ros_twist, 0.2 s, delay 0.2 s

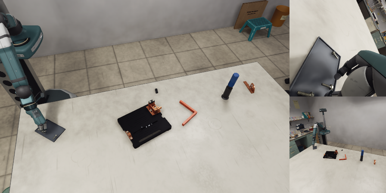R 321 -566 29, -20 -14 -97, 69 -72 -4, 20, tips 16 25 125, 16 74 127, 6 44 67. Base. Camera 903 -1182 1047, 0 65 -76, 100 0 0

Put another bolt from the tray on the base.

twist: {linear: {x: 0.000, y: 0.000, z: 0.000}, angular: {x: 0.00, y: 0.00, z: 0.00}}
gripper: {position: 0.065}
thumb: {thumb_x: 0.000, thumb_y: -0.018, thumb_z: -0.001}
index: {index_x: 0.000, index_y: 0.000, index_z: 0.000}
middle: {middle_x: 0.000, middle_y: 0.000, middle_z: 0.000}
cmd_vel: {linear: {x: 0.000, y: 0.000}, angular: {z: 0.00}}
